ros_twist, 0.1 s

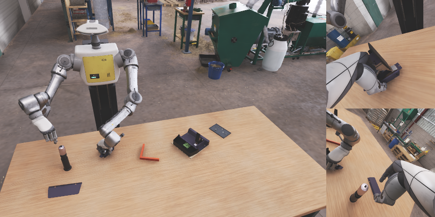R 682 -316 1028, 1 0 -100, 83 56 1, 24, tips 14 22 134, 16 79 136, 7 47 80, -11 44 71. L 615 -38 778, -5 5 -100, 75 66 0, 26, tips 15 -29 134, 25 -72 135, 7 -71 135, -11 -72 132. Base. Camera 1690 -12 1892, -77 26 -58, 30 95 4

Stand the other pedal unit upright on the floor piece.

right_twist: {linear: {x: 0.000, y: 0.000, z: 0.000}, angular: {x: 0.00, y: 0.00, z: 0.00}}
right_gripper: {position: 0.024}
right_thumb: {thumb_x: 0.000, thumb_y: 0.000, thumb_z: 0.000}
right_index: {index_x: 0.000, index_y: 0.000, index_z: 0.000}
right_middle: {middle_x: 0.000, middle_y: 0.000, middle_z: 0.000}
right_ring: {ring_x: 0.000, ring_y: 0.000, ring_z: 0.000}
left_twist: {linear: {x: 0.000, y: 0.000, z: 0.000}, angular: {x: 0.00, y: 0.00, z: 0.00}}
left_gripper: {position: 0.015}
left_thumb: {thumb_x: 0.010, thumb_y: -0.123, thumb_z: -0.028}
left_index: {index_x: -0.004, index_y: 0.016, index_z: -0.012}
left_middle: {middle_x: 0.000, middle_y: 0.052, middle_z: -0.012}
left_ring: {ring_x: 0.006, ring_y: 0.020, ring_z: -0.003}
cmd_vel: {linear: {x: 0.000, y: 0.000}, angular: {z: 0.00}}
